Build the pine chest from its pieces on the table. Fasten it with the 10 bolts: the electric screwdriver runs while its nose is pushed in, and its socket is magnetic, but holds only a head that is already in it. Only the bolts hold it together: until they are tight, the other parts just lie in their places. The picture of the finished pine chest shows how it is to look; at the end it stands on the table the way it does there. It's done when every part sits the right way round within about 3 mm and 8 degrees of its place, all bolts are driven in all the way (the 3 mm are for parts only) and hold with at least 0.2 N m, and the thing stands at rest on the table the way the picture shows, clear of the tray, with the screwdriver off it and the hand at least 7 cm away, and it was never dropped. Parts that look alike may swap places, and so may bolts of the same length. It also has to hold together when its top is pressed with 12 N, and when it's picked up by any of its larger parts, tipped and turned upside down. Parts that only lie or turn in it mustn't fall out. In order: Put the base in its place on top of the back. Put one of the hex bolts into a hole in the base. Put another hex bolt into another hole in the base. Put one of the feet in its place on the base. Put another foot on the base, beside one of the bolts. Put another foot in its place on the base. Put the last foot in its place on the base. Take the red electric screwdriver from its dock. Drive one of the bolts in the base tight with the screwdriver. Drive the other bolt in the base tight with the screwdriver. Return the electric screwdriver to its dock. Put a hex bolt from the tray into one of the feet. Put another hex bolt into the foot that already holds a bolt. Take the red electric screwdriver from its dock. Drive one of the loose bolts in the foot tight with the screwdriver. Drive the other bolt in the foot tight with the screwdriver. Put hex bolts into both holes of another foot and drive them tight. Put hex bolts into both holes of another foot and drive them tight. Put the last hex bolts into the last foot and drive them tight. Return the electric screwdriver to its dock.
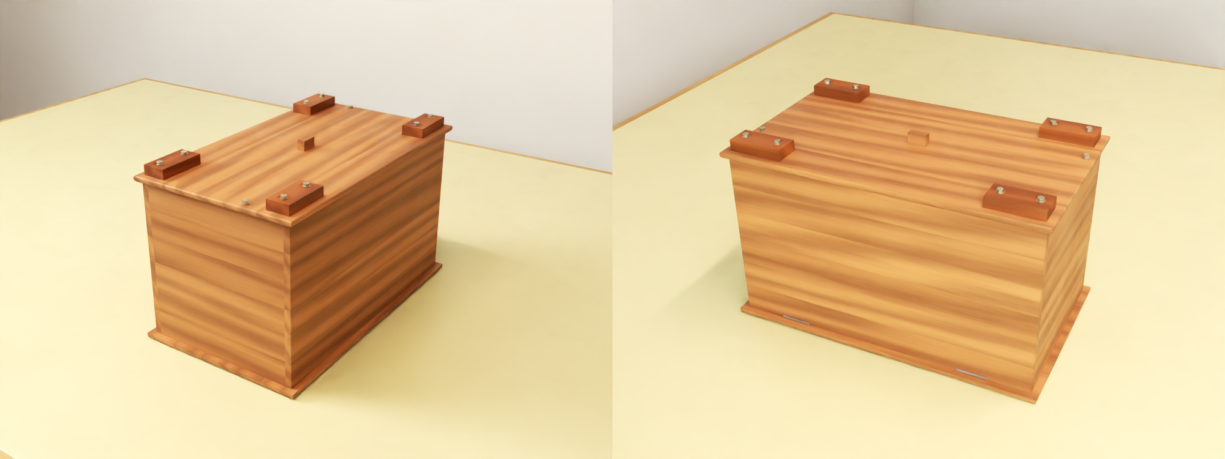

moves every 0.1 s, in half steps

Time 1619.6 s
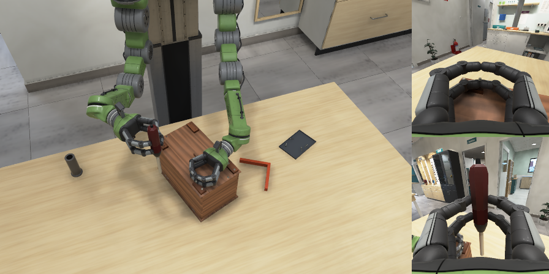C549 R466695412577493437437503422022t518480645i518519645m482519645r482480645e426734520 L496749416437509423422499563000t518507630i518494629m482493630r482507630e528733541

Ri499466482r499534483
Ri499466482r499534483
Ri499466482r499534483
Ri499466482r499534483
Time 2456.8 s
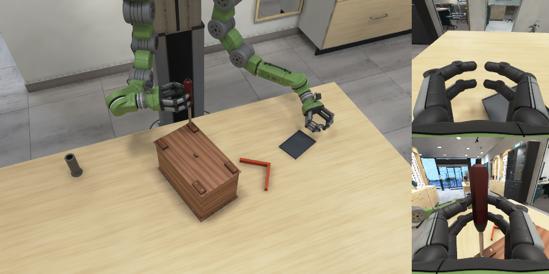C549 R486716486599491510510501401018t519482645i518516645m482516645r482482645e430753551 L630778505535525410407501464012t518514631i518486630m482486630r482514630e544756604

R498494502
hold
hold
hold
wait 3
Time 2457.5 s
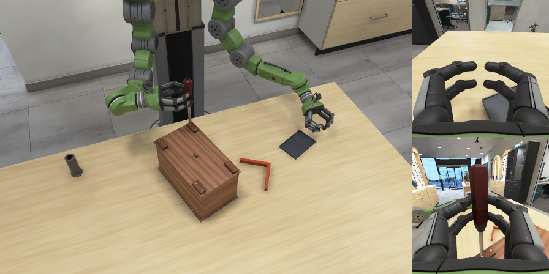C549 R485716486599491510510501401018t519482645i518516645m482516645r482482645e430753551 L630778505535525410407501464012t518514631i518486630m482486630r482514630e544756604

hold
R500498502
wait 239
R496496501500502500500
R490492500500504500500
R476488498500510500500
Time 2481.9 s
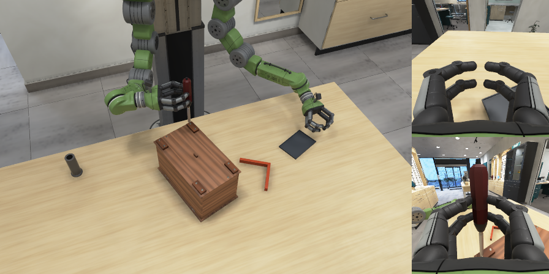C549 R484715486599491508508501400018t519482645i518516645m482516645r482482645e430753551 L630778505535525410407501464012t518514631i518486630m482486630r482514630e544756604

R460488496500520500500
R441488490500528500500
R421490489500534500500
R407494487500536498500
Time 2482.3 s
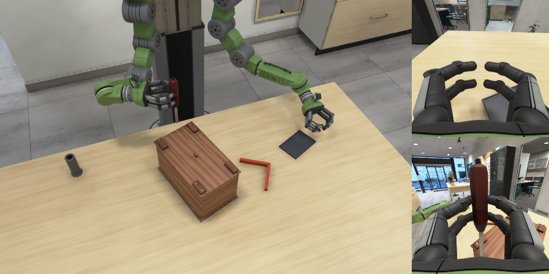C549 R470713483599492487487502401018t519482645i518516645m482516645r482482645e427754557 L630778505535525410407501464012t518514631i518486630m482486630r482514630e544756604

R401498486500534498500
R399500484500530500500
R398502481500528500500
R400502480500528500500
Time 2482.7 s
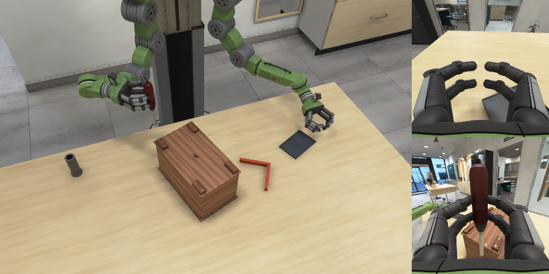C549 R449714479593491465465502406018t519482645i518516645m482516645r482482645e423755561 L630778505535525410407501464012t518514631i518486630m482486630r482514630e545756604

R400504478500526500500
R400506478498526500500
R398508477498524500500
R398510477500524500500
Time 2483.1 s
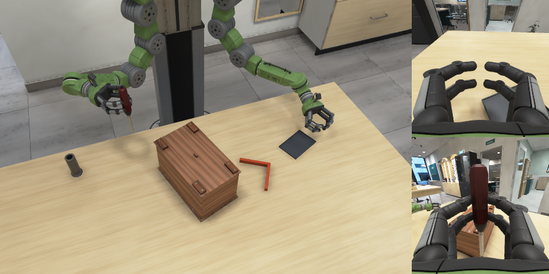C549 R428715473586491449449501414018t519482645i518516645m482516645r482482645e418754561 L630778505535525410407501464012t518514631i518486630m482486630r482514630e545756604

R396512479500526500500
R398514479500526500500
R398516479500526500500
R400514478500526500500
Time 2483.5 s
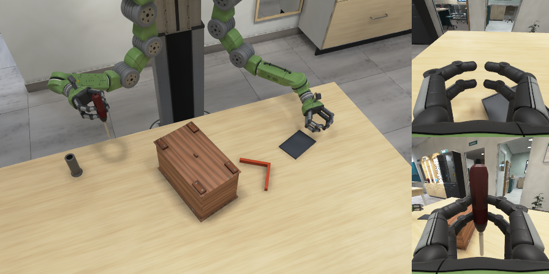C549 R406719468575491435435501424018t519482645i518516645m482516645r482482645e412753559 L630778505535525410407501464012t518514631i518486630m482486630r482514630e545756604

R400516480500528498500
R402518482500530500500
R404522480500532500500
R406526479500534500500
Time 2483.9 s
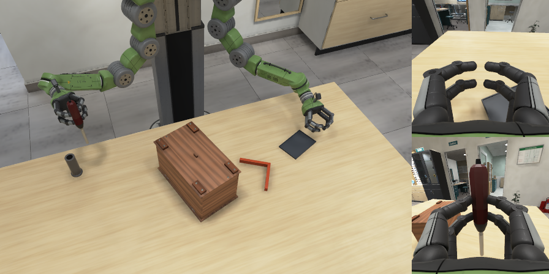C549 R385723464560491420420502440018t519482645i518516645m482516645r482482645e406753559 L630778505535525410407501464012t518514631i518486630m482486630r482514630e545756604

R410532479500536500500
R422536483500534500500
R437540488500532500500
R457536493500526500500
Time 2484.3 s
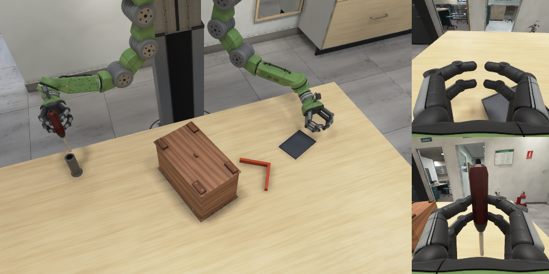C549 R369732460540491409409502460018t518482645i518516645m482516645r482482645e405754561 L630778505535525410407501464012t518514631i518486630m482486630r482514630e545756604

R476528496500516500500
R490514498
R498504502
R500498502500502500500
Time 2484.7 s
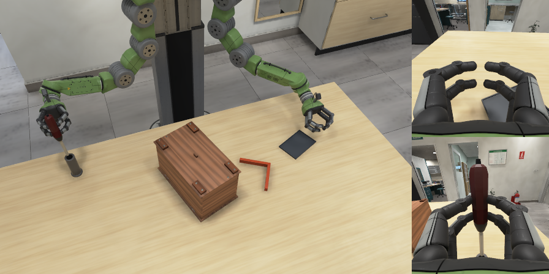C549 R366735459536491407407502464018t518482645i518516645m482516645r482482645e406755562 L630778505535525410407501464012t518514631i518486630m482486630r482514630e545756604

hold
hold
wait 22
R501502504
R501508504
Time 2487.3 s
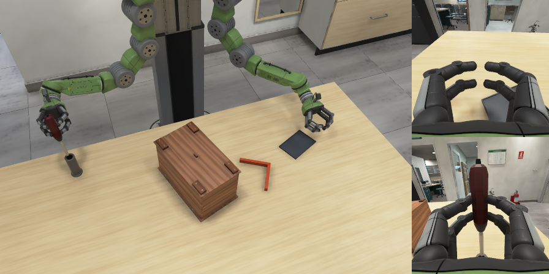C549 R366735459535491407407502464018t518482645i518516645m482516645r482482645e406756562 L630778505535525410407501464012t518514631i518486630m482486630r482514630e545756604

R501518504
R501528504
R501540504
R503550505
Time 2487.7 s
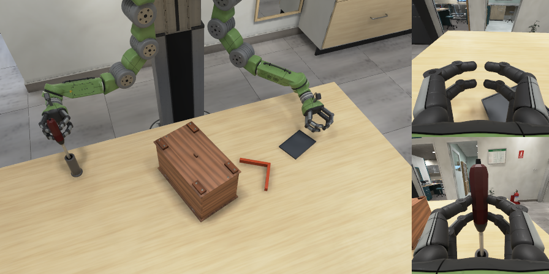C549 R366740460535491407407502464018t518482645i518516645m482516645r482482645e407757562 L630778505535525410407501464012t518514631i518486630m482486630r482514630e545756604

R503556505
R502556502
R500552502
R502548502
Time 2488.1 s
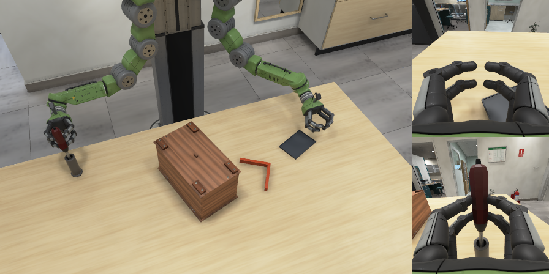C549 R367752460535491407407502464018t518482645i518516645m482516645r482482645e408759563 L630778505535525410407501464012t518514631i518486630m482486630r482514630e545756604

R501542504
R502534502
R502524502
R502520502
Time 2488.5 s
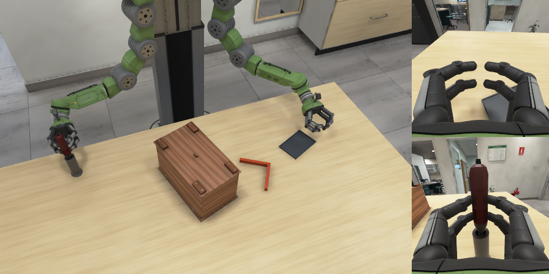C549 R367761460535491407407502465018t518482645i518516645m482516645r482482645e408760563 L630778505535525410407501464012t518514631i518486630m482486630r482514630e545756604

R502516502
R502514502
R502510502
R500506502
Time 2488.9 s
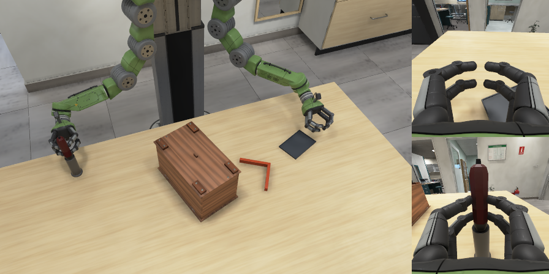C549 R367765460535491407407502465018t519482645i518516645m482516645r482482645e408760563 L630778505535525410407501464012t518514631i518486630m482486630r482514630e545756604

hold
hold
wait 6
Rt500522490i500469483m500469483r500533483
Rt500511496i500484494m500484494r500517494
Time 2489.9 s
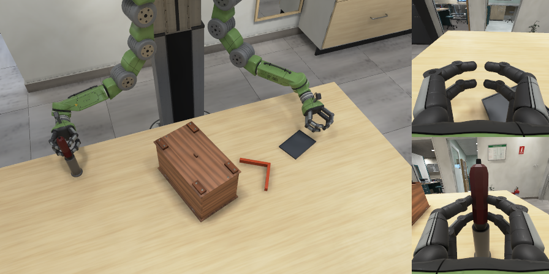C549 R367765460535491407407502465018t519482645i518516645m482516645r482482645e408760563 L630778505535525410407501464012t518514631i518486630m482486630r482514630e545756603

Rt500499500i500499500m500499500r500501500
Ri500501500m500501500r500499500
Rt500499500i500501500m500501500r500499500
Rt500499500i500501500m500502500r500499500
Rt500498500i500503500m500503500r500498500
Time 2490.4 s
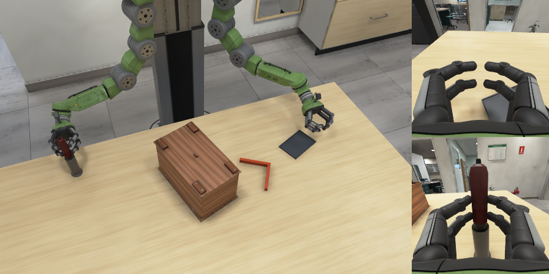C549 R367766460535491407406502465024t519479646i518518646m482519646r482479646e407760563 L630778505535525410407501464012t518514631i518486630m482486630r482514630e545756603

R500500502t500490500i500512500m500512500r500490500
Rt500484500i500517500m500517500r500485500
Rt500486501i500516501m500516501r500485501
hold
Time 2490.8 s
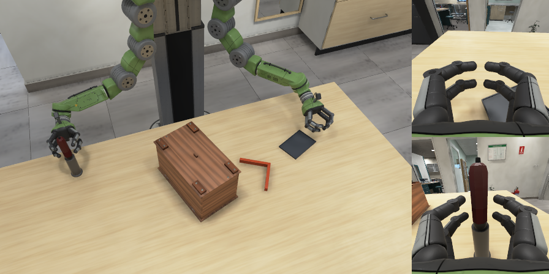C549 R367766460535491407406502465054t519464646i518534646m482534646r482465646e407760563 L630778505535525410407501464012t518514631i518486630m482486630r482514630e545756604

Rr500496500
Ri500502500m500502500
hold
Ri500501500
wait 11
R499498508
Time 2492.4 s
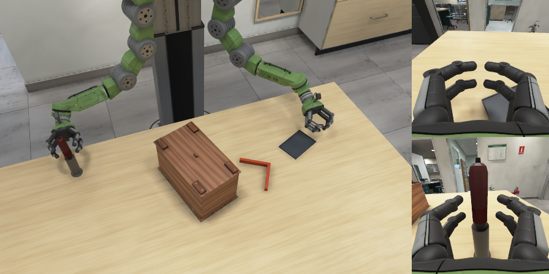C549 R367766460535491407406502465061t519461647i518538647m482539646r482462647e407760563 L630778505535525410407501464012t518514631i518486630m482486630r482514630e545756604

R495498515
R492498527
R486498536
R482498546
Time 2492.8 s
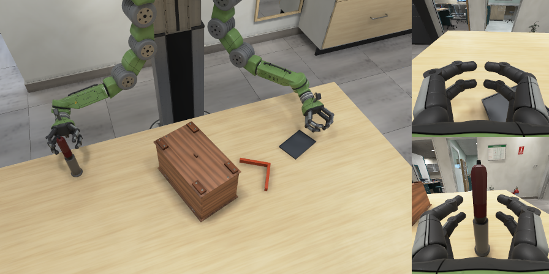C549 R365766465535491407406502465061t519461647i518538647m482539646r482462647e408760564 L630778505535525410407501464012t518514631i518486630m482486630r482514630e545756604

R479498551
R482498548
R485498540
R491500529
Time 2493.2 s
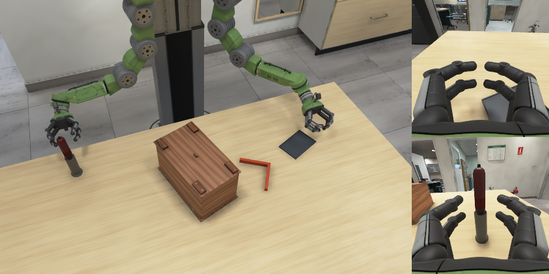C549 R361766475535491407406502465061t519461647i518539647m482539646r482462647e408761568 L630778505535525410407501464012t518514631i518486630m482486630r482514630e545756604

R493498517
R497498508
R499498504
hold
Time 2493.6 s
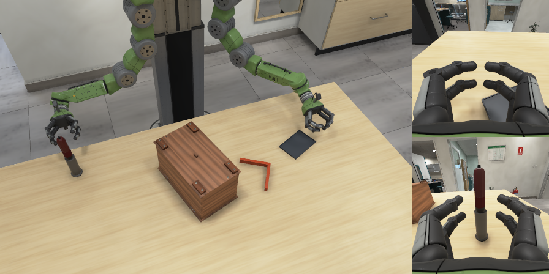C549 R361766476535491407406502465061t519461647i518539647m482539646r482462647e408761568 L630778505535525410407501464012t518514631i518486630m482486630r482514630e545756603

hold
hold
hold
hold
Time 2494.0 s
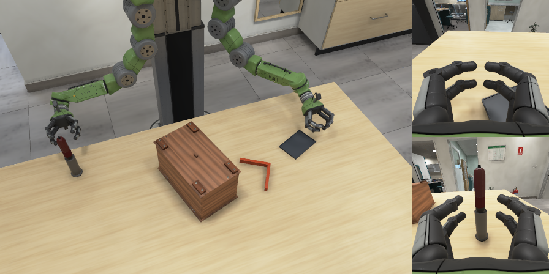C549 R361766476535491407406502465061t519461647i518539647m482539646r482462647e408761568 L630778505535525410407501464012t518514631i518486630m482486630r482514630e545756603

hold
hold
hold
hold
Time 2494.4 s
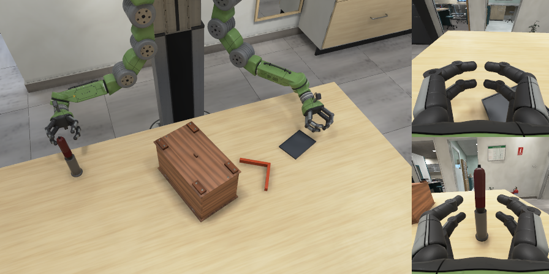C549 R361766476535491407406502465061t519461647i518539647m482539646r482462647e408761568 L630778505535525410407501464012t518514631i518486630m482486630r482514630e545756603

done
